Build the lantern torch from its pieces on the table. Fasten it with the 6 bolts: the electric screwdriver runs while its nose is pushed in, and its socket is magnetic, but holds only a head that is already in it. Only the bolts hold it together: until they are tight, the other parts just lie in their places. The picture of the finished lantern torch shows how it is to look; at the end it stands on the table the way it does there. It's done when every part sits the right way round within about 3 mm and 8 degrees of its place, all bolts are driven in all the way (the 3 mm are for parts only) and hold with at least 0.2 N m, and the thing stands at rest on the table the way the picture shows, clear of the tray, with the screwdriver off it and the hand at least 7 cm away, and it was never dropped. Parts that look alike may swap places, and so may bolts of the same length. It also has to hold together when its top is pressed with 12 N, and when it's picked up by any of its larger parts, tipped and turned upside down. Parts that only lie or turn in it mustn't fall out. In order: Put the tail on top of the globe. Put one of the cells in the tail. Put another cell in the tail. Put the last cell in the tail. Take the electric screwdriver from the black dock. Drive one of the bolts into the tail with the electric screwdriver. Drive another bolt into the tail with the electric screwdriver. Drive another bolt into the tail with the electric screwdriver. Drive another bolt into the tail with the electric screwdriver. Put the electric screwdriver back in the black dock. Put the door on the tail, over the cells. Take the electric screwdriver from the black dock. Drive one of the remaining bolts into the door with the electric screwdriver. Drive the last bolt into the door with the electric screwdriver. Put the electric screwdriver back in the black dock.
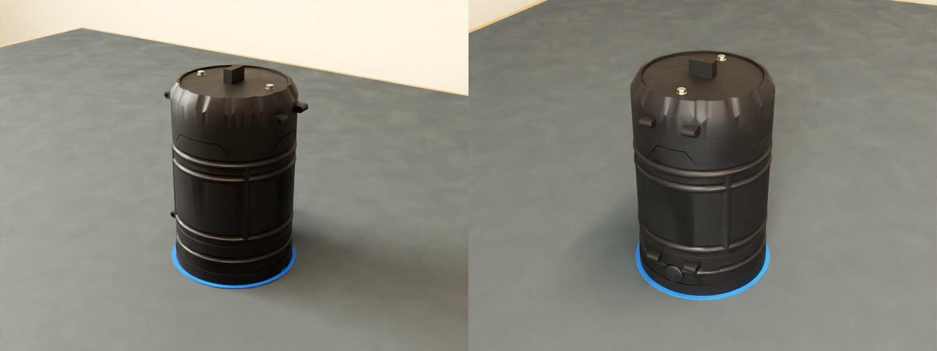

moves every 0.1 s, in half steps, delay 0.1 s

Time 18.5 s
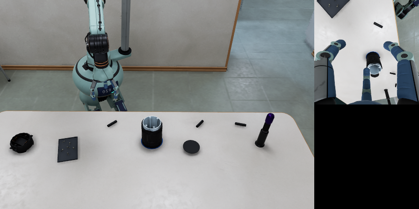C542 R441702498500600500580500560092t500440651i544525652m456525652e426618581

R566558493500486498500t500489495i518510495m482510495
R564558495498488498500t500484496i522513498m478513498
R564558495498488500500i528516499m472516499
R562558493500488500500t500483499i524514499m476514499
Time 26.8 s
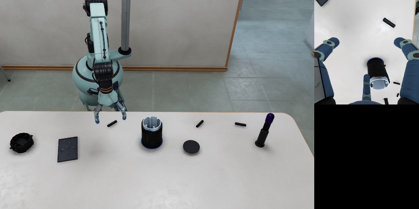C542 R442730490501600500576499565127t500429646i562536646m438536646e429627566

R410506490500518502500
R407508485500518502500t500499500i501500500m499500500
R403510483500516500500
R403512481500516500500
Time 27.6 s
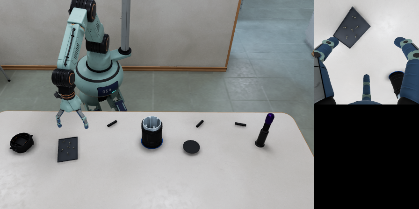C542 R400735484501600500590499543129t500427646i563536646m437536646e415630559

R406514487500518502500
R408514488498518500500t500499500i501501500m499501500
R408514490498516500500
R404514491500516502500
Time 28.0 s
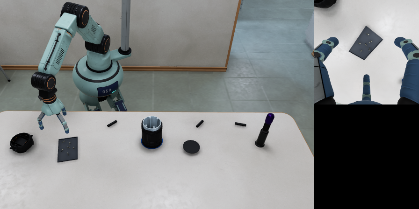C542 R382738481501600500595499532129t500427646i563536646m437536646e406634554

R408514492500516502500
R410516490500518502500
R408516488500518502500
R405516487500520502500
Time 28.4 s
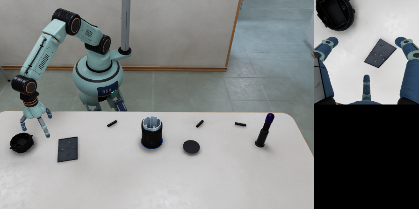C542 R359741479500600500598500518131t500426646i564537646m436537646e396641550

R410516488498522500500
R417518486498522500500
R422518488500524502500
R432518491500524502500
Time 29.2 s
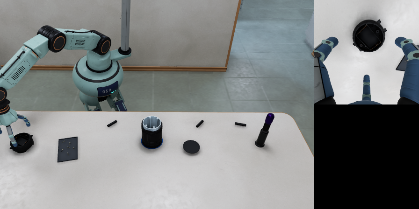C542 R330748475501600500599499488131t500426646i564537646m436537646e376659543

hold
R500502498
hold
hold
hold
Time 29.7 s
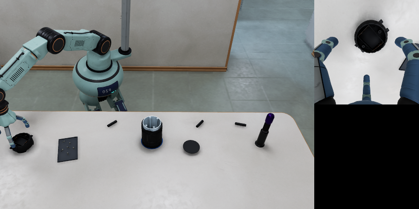C542 R328749474501600500599499484131t500426646i564537646m436537646e375661543

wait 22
R500504502500504500500
R502514508500510502500
R503526514500520502500
R507542520500532500500
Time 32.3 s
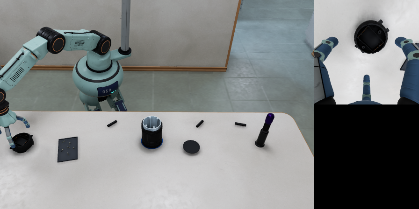C542 R328750475500600500598500481131t500426646i564537646m436537646e375660543

R507552522500534500500t500501500i499499500m501499500
R505550518500526500500
R503544512500516500500t500503501i496498501m504498501
R502540506t500501500i499500500m501500500
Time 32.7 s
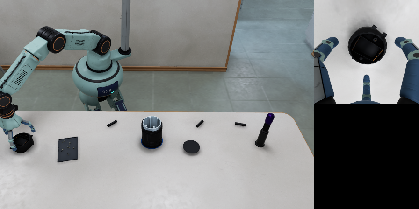C542 R329760479500600500591500459130t500427646i563536646m437536646e376660543

R500536502t500502501i497499501m503499501
R498532500t500505501i493496501m507496501
R500526500t500512502i484491502m516491502
R500514500t500523501i471483500m529483500
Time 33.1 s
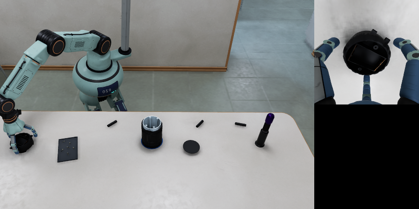C542 R329768480500600500590500457125t500429647i561535647m439535647e375664541

R500506500t500524500i470483498m530483498
Rt500527496i465480492m535480492
Rt500518498i475486496m525486496
Rt500509499i485492499m515492499
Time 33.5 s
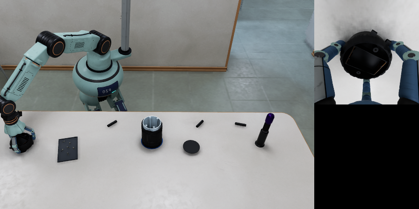C542 R329770480500600500590500457098t500441648i549528648m451528648e374665541

Rt500503500i493497500m507497500
Rt500499500i497500500m503500500
Rt500497500i500501500m500501500
Rt500496500i503503500m498503500
Rt500498500i501501500m499501500
Rt500503500i496497500m505497500
Rt500517499i481489498m519489498
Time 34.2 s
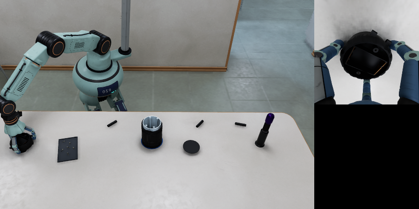C542 R329770480500600500590500457105t500438647i551530648m449530648e374665541

Rt500525498i472483495m528483495
Rm527484495
Ri473485495
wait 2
Rt500520498i476486496m525486496
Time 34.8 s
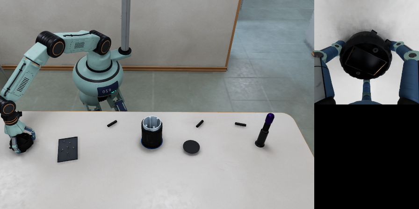C542 R329771480500600500590500457098t500441647i548528647m451528647e374665541

Rt500513499i484491498m517491498
R500498500t500508500i490494499m511495499
Rt500505500i493496500m507496500
Rt500511500i486492499m514492499
Rt500518499i477487497m523486497
Rt500521498i474485496m526485496
hold
Rt500519499i476486497m524486497
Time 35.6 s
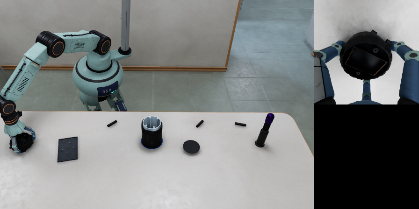C542 R329770480500600500590500457098t500442647i549528647m451528647e374665541

Rt500517499i477487497m523487497
Ri478488498m521487498
Rt500515500i480489498m520488498
Rm519488498
Rm519489498
Ri481489498
Rm520489498
Ri480489498
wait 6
R500496500
R500490500
R500482500
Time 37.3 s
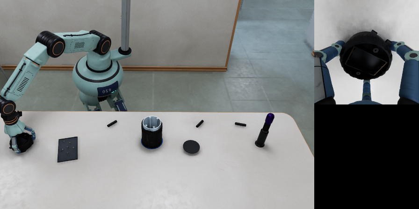C542 R329770480500600500590500457098t500442647i549528647m451529647e374665541

R500472500
R500468500
R500474500
R500484500
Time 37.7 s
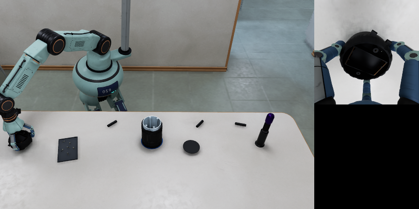C542 R329765480500600500590500457098t500442647i549528647m451529647e375662542

R500492500
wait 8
Rm520489498
hold
hold
hold
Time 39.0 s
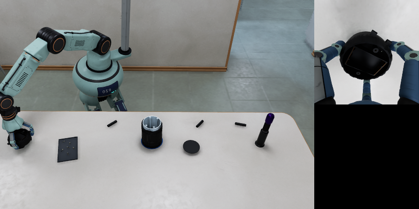C542 R329763480500600500590500457098t500442647i549528647m451529647e375661542

R502494500500502500500
R506486502500506500500
R510480504500516500500
R514474507500528500500
R518470509500542500500
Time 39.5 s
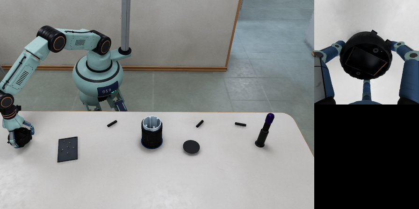C542 R330761480500600500589500454098t500442647i549528647m451529647e377658543

R520468509500554500500
R520468509500560500500m521490498
R520468509500562498500
R520468509500560498500i479490498
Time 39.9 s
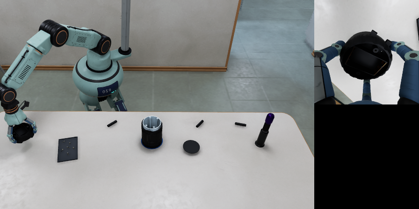C542 R335754482499600500563500422098t500442647i549528647m451529647e380652546

R522466509500560500500m520489498
R522468509500560500500t500515499
R523468511500562498500
R526468509500562498500i479489498
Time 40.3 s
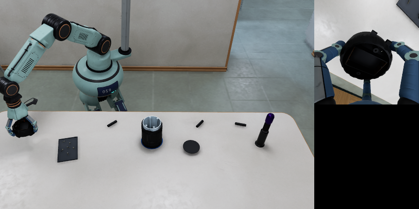C542 R339747484500600499522499402098t500442647i548529647m451529647e384646549

R526468509502562500500
R523470511502560500500
R523470511500562500500i480489498
R521470511500562500500
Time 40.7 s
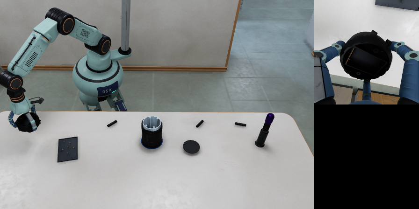C542 R344741486500600500480500402098t500442647i548529647m451529647e388640552

R521470511500562498500
R523472511500560498500
R523474511500560500500i480490498
R524474507500560500500
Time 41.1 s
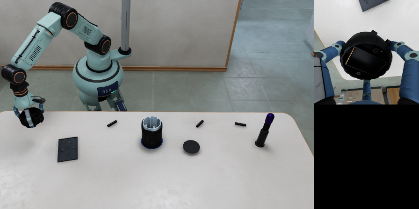C542 R349735489500600500438500421098t500442647i549529647m451529647e392635556

R522476507502560498500
R520478507502562498500t500514499
R518482509500562500500
R518484509500562500500
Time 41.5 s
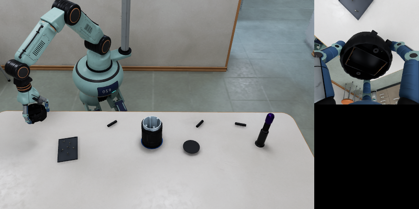C542 R354729491500600500410501457098t500442647i548529647m451529647e396632559

R516486509500560500500
R514488507500556500500t500514500
R512492505500550500500m519490499
R510494504500536500500i481490499
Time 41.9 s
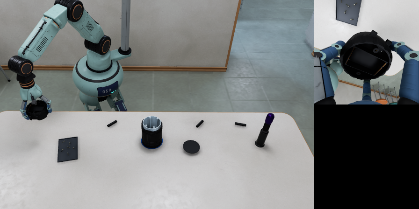C542 R358726493500600500400500508098t500442646i548529647m451529647e398629562

R506494502500524500500
R502496502500514500500t500515499i479489498m521489498
Rt500516499i478488497m522488497
R500500500i477488497m523487497
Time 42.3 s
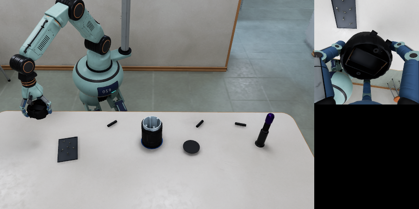C542 R359725493500600500404500527098t500442647i549529647m451529647e399628563

Ri477488498
Rt500515499i478489498m521488498
Ri479489498m521489498
hold
B501502500
B503506500
Rt500514499 B506509500
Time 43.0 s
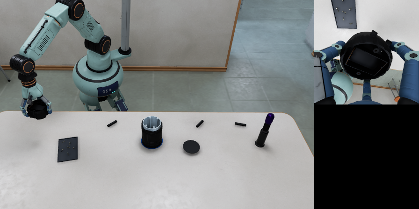C542 R360725493500600500404500528098t500442647i548529647m451529647e400628563

Rm520489498 B508511500
Ri480489498 B509514500
B510517500
B512520500
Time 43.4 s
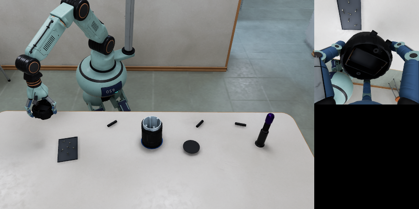C542 R365725493500600500404500528098t500442646i548529647m451529647e405628563

Rt500514500i480490499 B514523500
B515525500
B517527500
Ri479489498 B518528500
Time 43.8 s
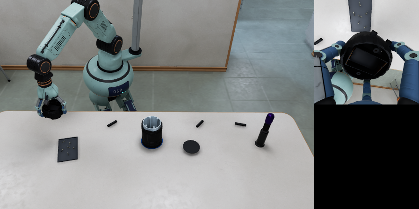C542 R378725494500600500404500528098t500442647i549529647m451529647e417628563

Rt500516500i478489498m522488498 B519530500
Rt500516499 B520533500
Ri477488497 B521534500
Rt500516499m523487497 B522535500
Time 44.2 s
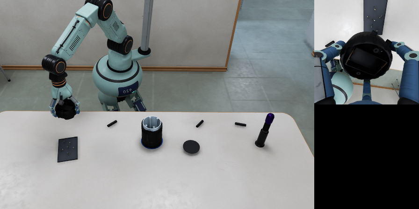C542 R395725494500600500404500528098t500442647i548529647m451529647e432628563

B522536500
B523538500
Rm523488497 B524538500
B524539500
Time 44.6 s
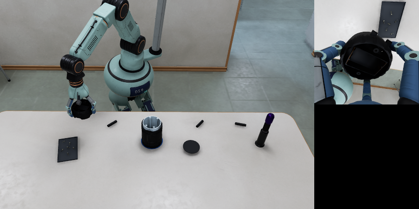C542 R414725494500600500404500528098t500442647i548529647m451529647e451628564

Ri478488498m522488498 B524539500
Rt500515499 B524540500
B524540500
B524538500
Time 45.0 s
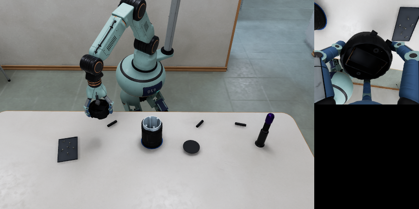C542 R434725494500600500404500528098t500442647i548529647m451529647e472628564

B524538500
B523536500
B522536500
B521535500
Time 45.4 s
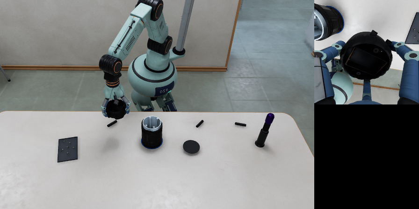C542 R453725495500600500404500528098t500442647i548529647m451529647e491628564

B521534500
B520532500
B519530500
B517528500
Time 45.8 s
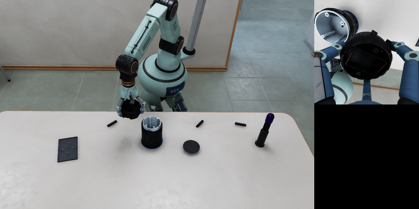C542 R470725495500600500404500528098t500442647i548529647m451529647e509628564

B516526500
B514523500
B513520500
B511517500
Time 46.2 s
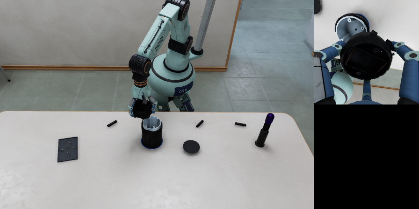C542 R482725495500600500404500528098t500442647i548529647m451529647e522628565

B509515500
B507513500
B506510500
B504506500
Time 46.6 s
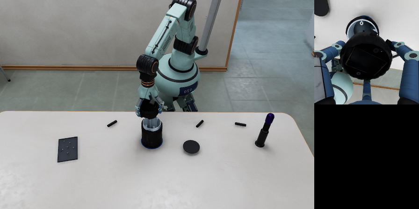C542 R490725495500600500404500528098t500442647i548529647m451529647e530628565

B502503500
hold
hold
hold
